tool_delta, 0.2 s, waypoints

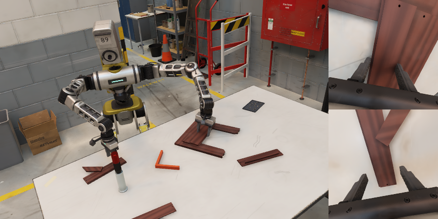R -385 926 1178, -2 100 -2, -63 0 78, 76. L 138 952 1384, -14 99 9, -83 -17 52, 57. Base. Camera 982, -5 49 87, 99 11 0

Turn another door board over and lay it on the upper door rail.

L500499502500500500490 B500500500
